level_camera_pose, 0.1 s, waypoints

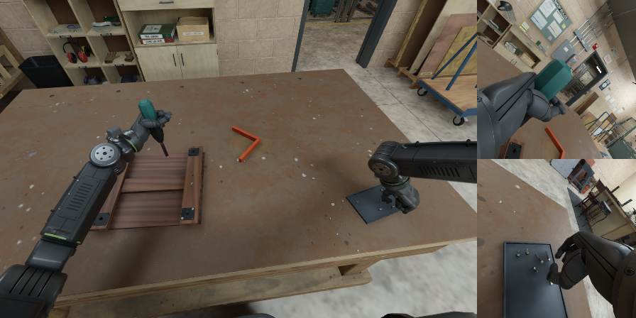R 459 575 318, 0 100 0, 92 0 -38, 4, tips 15 27 91, 15 52 91, 5 36 63, -8 34 56, -18 33 50. L -196 382 502, 93 -3 38, 38 7 -92, 0, tips 13 -39 97, 18 -20 93, 6 -34 63, -8 -32 62, -19 -31 60. Base. Camera 601, 0 76 65, 100 0 0
R615644329500600500592500462004t500500500i500500500m500500500r500500500l500500500 L451596376593497538538507408000t500500500i500500500m500500500r500500500l500500500 B500500500

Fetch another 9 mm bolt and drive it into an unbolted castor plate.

R615644329500600500593500462003i500499500m500500499r500500499l500500499 L451595375593497537538507408000t507485494i504518481m500500496r500498493l501498490 B500501500
